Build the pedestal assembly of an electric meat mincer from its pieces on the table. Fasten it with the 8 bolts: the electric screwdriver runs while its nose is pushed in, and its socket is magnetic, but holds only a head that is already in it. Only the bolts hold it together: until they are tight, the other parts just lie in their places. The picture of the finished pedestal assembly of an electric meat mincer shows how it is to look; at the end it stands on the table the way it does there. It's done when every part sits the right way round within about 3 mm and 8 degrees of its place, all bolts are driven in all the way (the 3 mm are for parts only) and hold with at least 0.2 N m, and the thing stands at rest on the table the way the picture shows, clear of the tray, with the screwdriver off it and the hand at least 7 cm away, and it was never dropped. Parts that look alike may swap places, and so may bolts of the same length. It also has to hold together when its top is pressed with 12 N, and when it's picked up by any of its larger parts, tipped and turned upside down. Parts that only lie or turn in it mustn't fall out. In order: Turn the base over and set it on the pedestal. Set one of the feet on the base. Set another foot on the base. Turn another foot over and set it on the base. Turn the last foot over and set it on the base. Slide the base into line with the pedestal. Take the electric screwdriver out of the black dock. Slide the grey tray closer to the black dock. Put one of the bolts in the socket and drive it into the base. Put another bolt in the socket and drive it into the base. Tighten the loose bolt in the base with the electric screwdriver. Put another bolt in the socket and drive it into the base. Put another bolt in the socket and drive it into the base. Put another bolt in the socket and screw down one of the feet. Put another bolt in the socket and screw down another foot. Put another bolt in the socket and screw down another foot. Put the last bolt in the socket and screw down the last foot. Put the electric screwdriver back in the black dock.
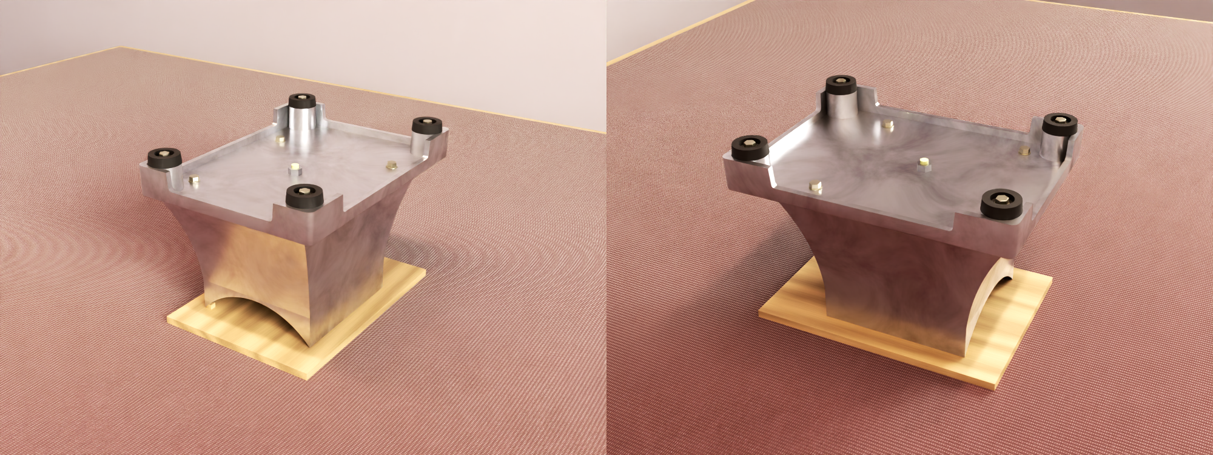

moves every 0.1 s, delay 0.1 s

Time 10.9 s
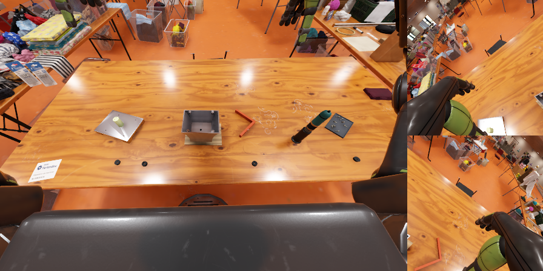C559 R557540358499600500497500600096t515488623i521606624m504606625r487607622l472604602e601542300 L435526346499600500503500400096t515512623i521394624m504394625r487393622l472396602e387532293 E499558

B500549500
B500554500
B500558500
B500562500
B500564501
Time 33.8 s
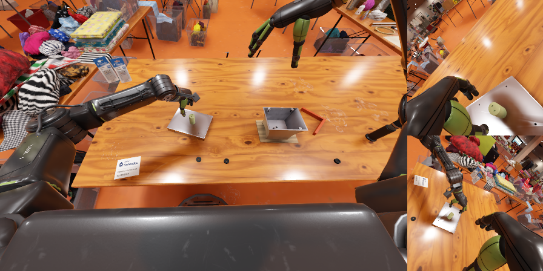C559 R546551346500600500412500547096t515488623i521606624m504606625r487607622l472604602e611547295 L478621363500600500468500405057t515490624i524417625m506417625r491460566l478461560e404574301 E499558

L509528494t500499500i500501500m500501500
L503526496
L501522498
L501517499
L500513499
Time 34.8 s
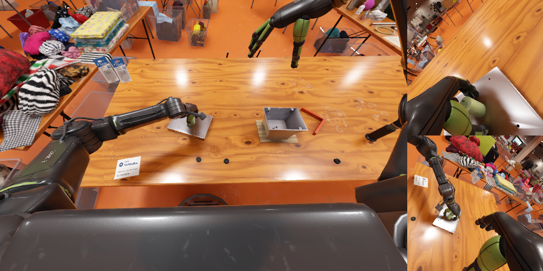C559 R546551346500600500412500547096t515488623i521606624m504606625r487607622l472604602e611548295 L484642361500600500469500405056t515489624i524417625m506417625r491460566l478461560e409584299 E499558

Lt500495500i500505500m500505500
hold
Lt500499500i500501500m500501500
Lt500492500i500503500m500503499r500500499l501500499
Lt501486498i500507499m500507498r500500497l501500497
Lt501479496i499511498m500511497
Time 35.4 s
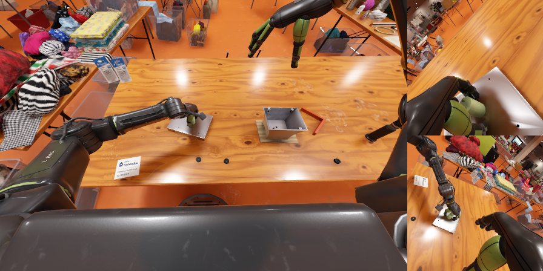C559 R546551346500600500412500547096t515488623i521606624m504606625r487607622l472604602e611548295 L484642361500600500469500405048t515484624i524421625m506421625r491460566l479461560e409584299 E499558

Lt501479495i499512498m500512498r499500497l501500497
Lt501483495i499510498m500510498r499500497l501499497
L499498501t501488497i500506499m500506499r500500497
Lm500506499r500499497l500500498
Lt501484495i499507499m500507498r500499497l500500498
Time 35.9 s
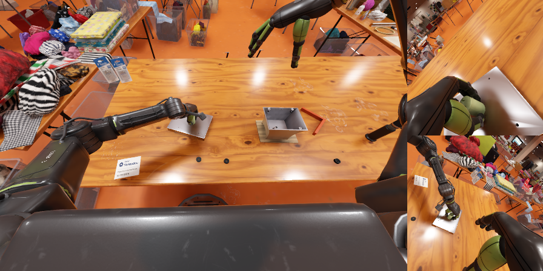C559 R546551346500600500412500547096t515488623i521606624m504606625r487607622l472604602e611548295 L484642361500600500469500405022t516470622i523433624m506432623r490460561l479461555e409584299 E499558

Lt501483495m500507498l500500498
Lt501480494i499509499m500509498r500499498l500499498
Li499509498
Lm500510497r500499499l500499499
Lr499499499l500499499
Lt501479493
Lr500499499
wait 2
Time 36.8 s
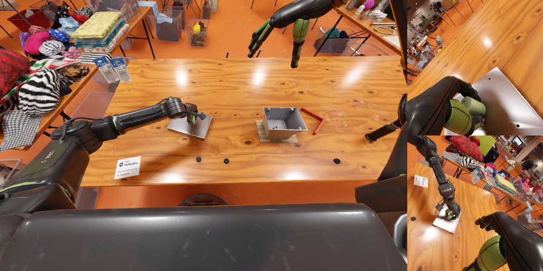C559 R546551346500600500412500547096t515488623i521606624m504606625r487607622l472604602e611548295 L484642361500600500469500405022t516471623i523434625m506433624r490457556l478459551e409584299 E499558

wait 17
Li499508498
hold
hold
hold
hold
hold
hold
hold
L499495500
L498488500
L498482501
L499476501t501480493e497488504
L501470499m500511495
L502465498499499500500
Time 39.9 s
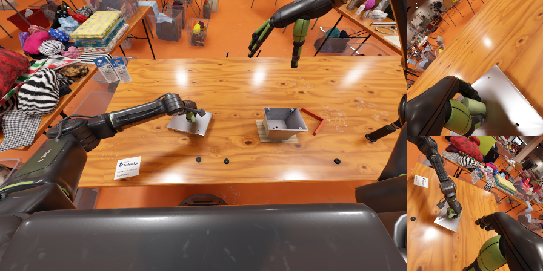C559 R546552346500600500412500547096t515488623i521606624m504606625r487607622l472604602e611548294 L483636361500600500469500405022t516470623i523434625m506433625r490457556l478459551e408581299 E499558

L504466498495495501500
L505468498492491502500e514482515
L506473498489489502500
L506478499488487502500
L505481499487487502500
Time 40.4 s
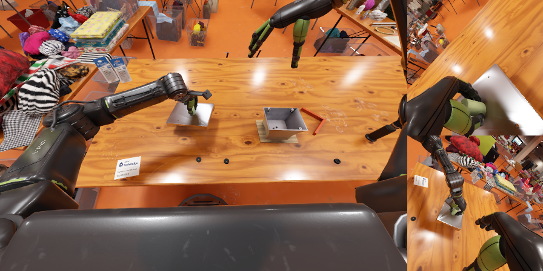C559 R546551346500600500412500547096t515488623i521606624m504606625r487607622l472604602e611548294 L485621360499599489480489403022t516470623i524434625m507433625r490457556l478459551e412573305 E499558

L504482498487487502500
R493500498500498500500 L504482498488487501500
R485503499500496500500 L504483498488487500500
R475508500500493500500 L503484499487487499500
R466511500500490500500 L503485500487487499500
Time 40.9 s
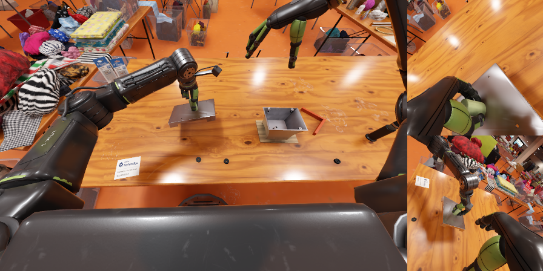C559 R543552346500600500411500545096t515488623i521606624m504606625r487607622l472604602e609548296 L488612359503594466505466406022t516470623i524434625m507432625r490457556l478459551e423568311 E499558

R460512500500487500500 L504486499488487499500m499512495
R456513500500486500500t500503501i500497501m500496500r500496500l500498501 L505486498488487498500
R460512500500488500500t500506502m500498500l500497502 L505487498488487497500e513489504
R467509500500490500500t500517504i500492503m500495501r500495500l500496502 L504488498488487496500t502481494e510485504
R476505500501492501500t500527504i500486503m500492501r500494500l500495502 L504488497488487496500
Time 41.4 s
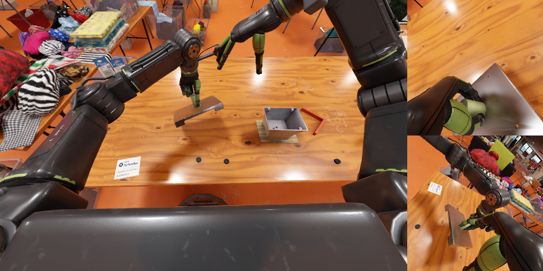C559 R523559346500600499403501524096t515491624i521603625m504604625r488603622l472603603e597551306 L492606358517583447525445420021t516470623i524434625m506432625r490457556l478459551e431563313 E499558

R482503500501495501500t501530502i499484503m500490500l500496502 L504488497489487495500e507491502
R487503500500496500500t501519500m500494500 L503490497489487495500e503491502
R488502500500497500500t501512499i500496500m500496500r500498500l500498501e491498505 L501490498489486494500e501491501
R489502500500497500500t500507498i500497499m500493500r500496500l501497502 L501490498489486493500
R489500500501497500500t499496497i501508497m500498499l500498501 L502490497490487492500
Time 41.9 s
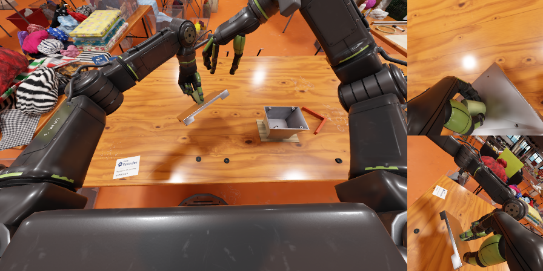C559 R513561347500600499401500514048t516524627i520581629m504594626r488597622l472597606e590551310 L495600357539568438536427442021t516469624i524433625m506432625r490457556l478459551e433558315 E499558

R490505500500497500500i501511496m500488499r500488500l500492503 L502495495490487492500
R491501500i501510496m500488500r500488500l500488502 L503493496490487492500
R494500499500498500500i500499498m500488500r500488500l500487501 L503493496490487491500
Ri500490500m500495500r500488500l500491499 L502494496491487491500
Ri500488500m500495500r500495500l500497499 L502495496492487490500
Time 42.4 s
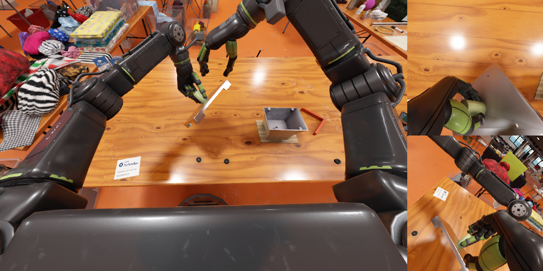C559 R509563348500600500400500509048t515521624i521589626m504580625r488584622l473584610e587552312 L497597356561551439536414464021t516469624i524433625m506432625r490457556l478459551e431562313 E499558

Rt500499500i500497500m500499500r500496500l500498500 L503495496492487490500m500513494e487511495
Rt501510498i500498499m500496499r500498500l500497500 L504496495492487489500
Rt502522495i500493499m500493498 L504497494493487489500
Rt502527492i500488498m500491498l500499500 L504497494494487489500
Rt499490502i500497501m500502501 L504497494495487488500
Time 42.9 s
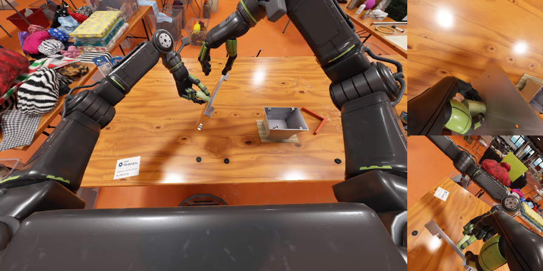C559 R509563348500600500400500508028t516530622i521576625m504571624r488574622l472576609e587551312 L501594354584527453523404487021t516469624i524433625m506432624r490457556l478459551e423569310 E499558

Ri500502501 L504497495495487488500
L504498495495487488500
L504498495496489490500t503482494
L503498496497493492500
L502498497499496495500
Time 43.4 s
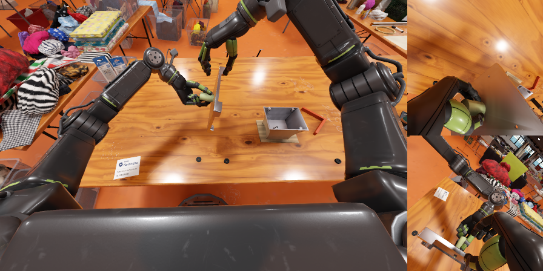C559 R509563348500600500400500508036t515522624i521573625m504573625r488574622l472576609e587551312 L503593353596507472506400498021t516469624i524433625m506432624r490457556l478459551e415580303 E499558

hold
Li498510497
hold
Lt501482493
hold
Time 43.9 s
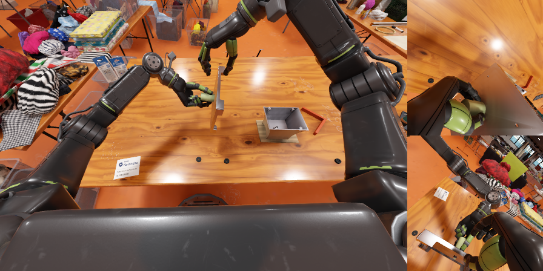C559 R509563348500600500400500508037t515521624i521573625m504573625r488574622l472576609e587551312 L504593353597501477501400500021t517469624i523433625m506432624r490457556l478459551e413582302 E499558

hold
hold
hold
hold
hold
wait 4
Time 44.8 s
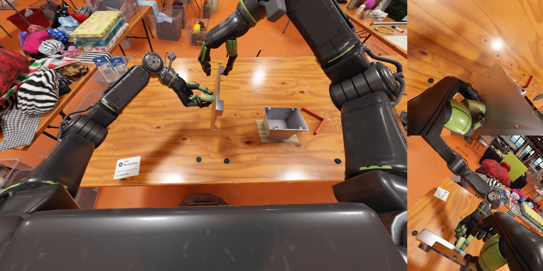C559 R509563348500600500400500508037t515521624i521573625m504573625r488574622l472576609e587551312 L504593353597501477501400500021t516469623i523433625m506432624r490457556l478459551e413582302 E499558

hold
hold
hold
hold
Lt502483494
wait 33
R501501498501500501500 Lm500514495
R502506496502500502500
R505512495503500503500
R507518493505500504500 L500497499
R506520493505500505500
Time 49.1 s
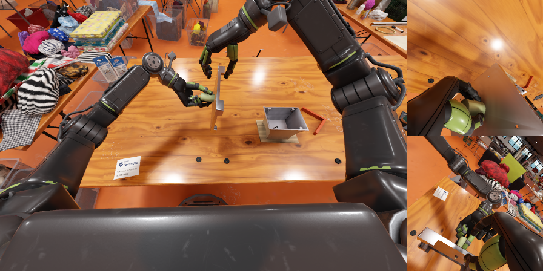C559 R510565347498600502400498508037t515521624i521573625m504573625r488574622l472576609e590554310 L504593353597501477501400500021t516469623i523433625m506432624r490457556l478459551e414582302 E499558

R503518495503500504500
R501515497502500502500
R499514499 L499498499499500499500
R497514499
R498511499
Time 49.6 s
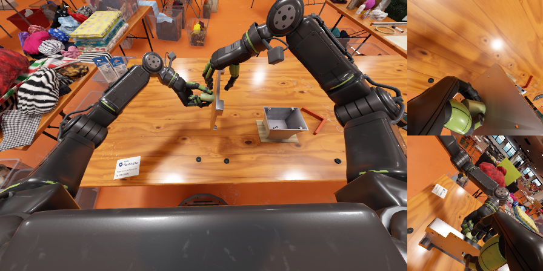C559 R511575346492599508401491508038t515521624i521573625m504573625r488574622l472576609e595562306 L504593353597501477501400500021t516469623i523433625m506432624r490457556l478459551e413582302 E499558

R499507499
Lt501483494
hold
Rt500504500i500496500m500496500r500496500l500496500
Rt500505500i500495500m500495500r500495500l500494500
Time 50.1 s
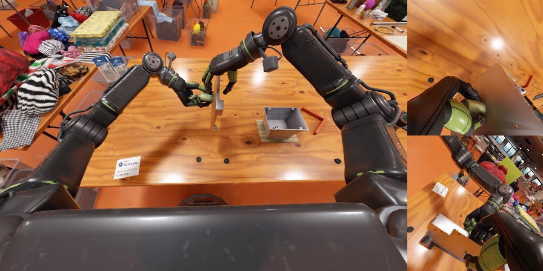C559 R511579346492599508401491508038t515521624i521573625m504573625r488574622l472576609e596564305 L504593353597500477500400500021t516469623i523433625m506432624r490457556l478459551e414582302 E499558

Rt500505500i500495500m500495500r500495500
Rt500506499m500499500
Rt501515496i500493498m500496499r500494500l500495500
Rt502523493i500488497m500494498l500495500 Lt502483494
Rt503526489i499485495m500492497r500495500l500495500
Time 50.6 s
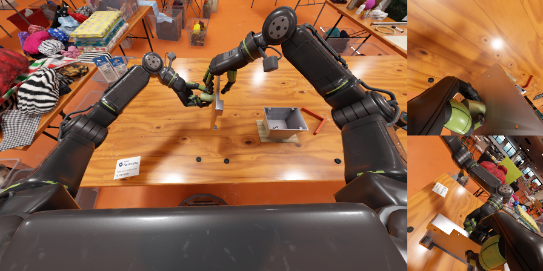C559 R511579346492599508401491508021t515531623i521566625m504568625r488567622l472569609e596564305 L504593353597500477500400500021t516469623i523433625m506432624r490457556l478459551e414582302 E499558

Rt502519492i499489496m500493498
Ri499489497m500495499r500497500l500497500
Ri500488496m500496499r500497500l500497500
Rt502514494i500486496m500495499r500496500l500496500 L500498498
Rt502516493i500486495m500494498
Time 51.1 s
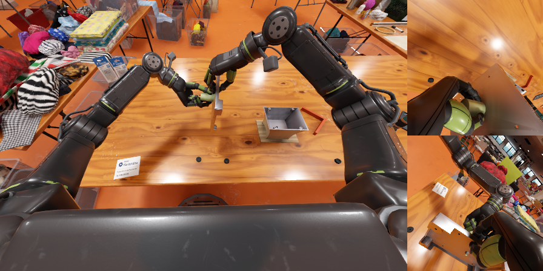C559 R511579346492599508401491508000t516545619i520559624m504560623r488561622l472563609e596564305 L504593353597500477500400500021t516469623i523433625m506432624r490457556l478459551e414582302 E499558

Rr500495498l501497500
Rt502518491i499485494m500494498r500495498
R500500499l500498500
Rm501494498r501497499
Rt502519491m501494498
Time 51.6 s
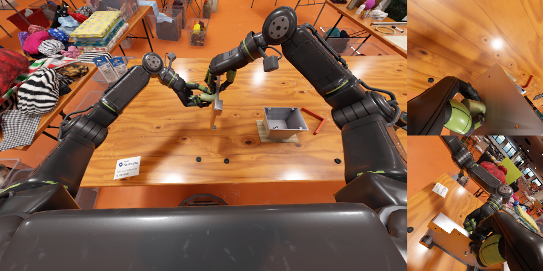C559 R511579346492599508401491508000t516545620i520558624m504559624r487558622l472558609e596564305 L504593353597500477500400500021t517469623i523433625m506432624r490457556l478459551e414582302 E499558

hold
Ri500484494l501499500 Lm500514494
Rt502520491m500493498
Rm500493497l501498500
Rt501520490r500498499l500498500 Lt501484495i499510498m499514495
L500498499500500500500t500492498i499505499m500507498
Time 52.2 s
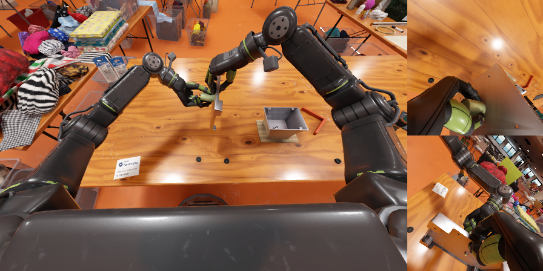C559 R511579346492599508401491508000t517544621i522558625m504558624r488558622l473558609e596564305 L504593353597500477501400500021t517469623i523433625m507431624r490457556l478459551e414582302 E499558

Rt501521489 Lt500501500i499500500m501500500
Lt500502500i500498500m500498500
Ri498483493r500499500 Lt500505500i500497500m500497500
L499499498t500511501i500494500m500494500r500502502l500501501
Lt499511501i499494499m500494500r500501504l500501503
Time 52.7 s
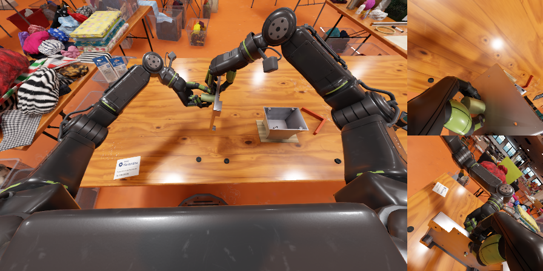C559 R511580346492599508401491508000t517544621i522558625m504558624r488558621l473557610e596565305 L504593353597501477501400500029t517471623i524428626m506426625r490457556l478459551e414582302 E499558

Li499495499m500495500r500503505l501502506
Rt501522489i498482493m501492497l500498499 Lt499504500i500498500m500497500r500501506
L496499500i500501500
Ri497482492m500492497r500496499l500499500 L492499501i500503500r500499503l500500502
Rt501523488 L487498502i500502500m500501500r500500502l500500502
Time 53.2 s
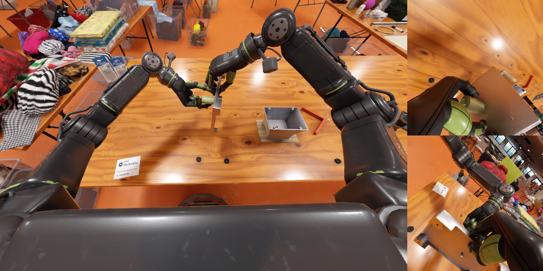C559 R511580346492599507401491508000t518544622i523557625m505557625r488557621l472556609e596565305 L503593353597500477501400501047t516482624i523422625m506418625r490460563l479461557e413582302 E499558

L483499503r500500502
Rl500498499 L479499504m500502500l500500501
L476500505m500502500l500500501
Rt501523488l500499500 L475500504i500501500
Ri501481492 L476500503m500503500
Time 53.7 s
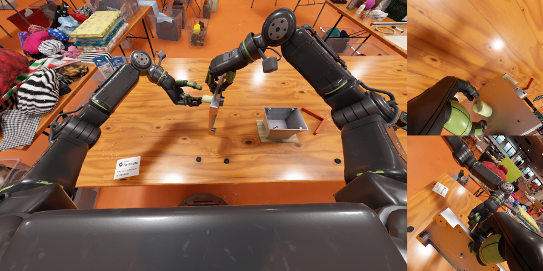C559 R511580346492599507401491508000t517544622i519558625m504556624r488555621l473554608e596565305 L493593356597500477501400500045t515482624i524423625m506420625r490460566l479461559e410581300 E499558

L481499502m500504500
Rr500500501 L487498502m500503500
Ri496482492r500499500 L493498501
Rr500497499 L497498500
hold
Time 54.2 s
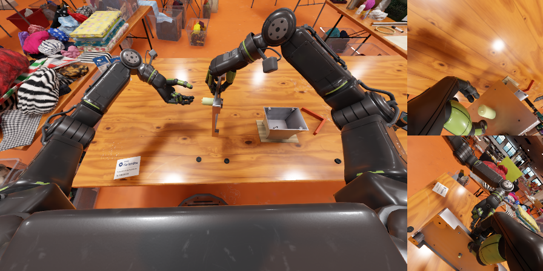C559 R511580346492599508401491508000t517544622i521557625m504556625r488556622l473554609e596565305 L485593357597500477501400501043t515482624i524424625m506424625r490460566l479461560e407580299 E499558

Rt501525487i500480491m501492496l500499500
Rt501524488m501493497r500497499
Rt500524488
Rl500499500
hold
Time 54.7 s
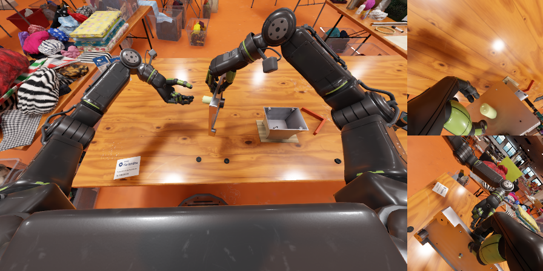C559 R511580346492599508401491508000t517544622i520558625m504556625r487553621l473553609e596565305 L485593358597500477501400501043t515482624i524424625m506424625r490460566l479461560e406580299 E499558

hold
hold
Rt500525487
hold
Rr501498500
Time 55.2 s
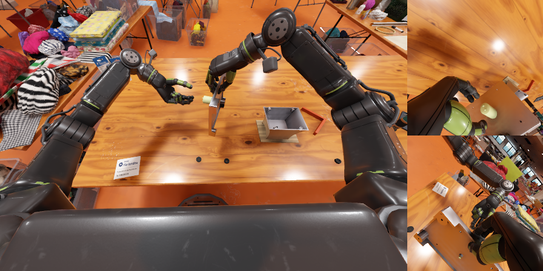C559 R511580346492599508401491508000t517544622i520558625m504556625r487553621l473552609e596565305 L485593358597500477501400501043t515482624i524424625m506424625r490460566l479461560e406580299 E499558

hold
hold
Rr500497499
hold
hold
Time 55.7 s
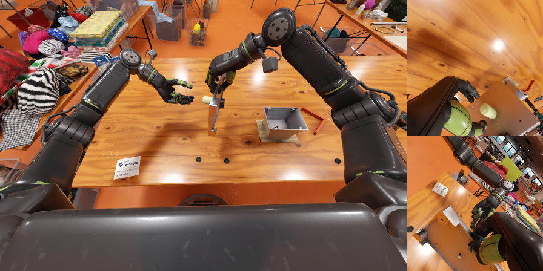C559 R511580346492599508401491508000t517544622i520558625m504556625r488553622l473552609e596565305 L485593358597500477501400501043t515482624i524424625m506424625r490460566l479461560e406580299 E499558

hold
hold
hold
hold
Rt499525487
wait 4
Rr500498500
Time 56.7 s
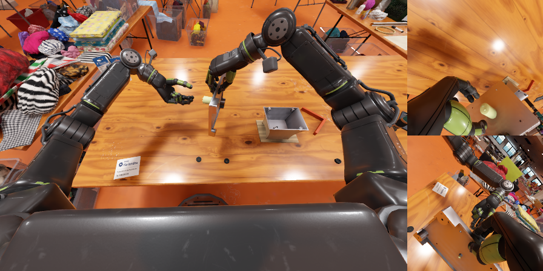C559 R511580346492599508401491508000t517544622i520558625m504556625r487553622l473552609e596565305 L485593358597500477501400501043t515482624i524424625m506424625r490460566l479461560e406580299 E499558

hold
Rt499525486
Rr501497499
hold
hold
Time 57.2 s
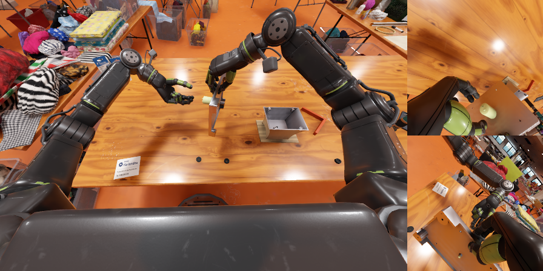C559 R511580346492599508401491508000t517544622i520558625m504556625r487553622l473552609e596565305 L485593358597500477501400501043t515482624i524424625m506424625r490460566l479461560e406580299 E499558

hold
hold
hold
hold
hold
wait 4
